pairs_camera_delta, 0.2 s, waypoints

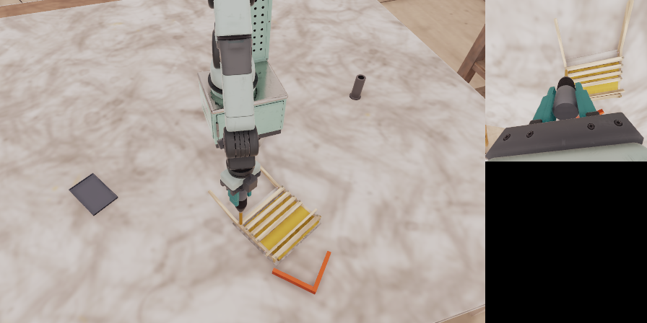R -6 92 969, -1 62 79, 74 -53 42, 36. Camera 1010, 0 -62 -78

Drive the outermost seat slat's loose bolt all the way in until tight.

position x=+0 y=+4 z=+5 rotation rx=-0.2 ry=+0.2 rz=-0.1 grip=-36
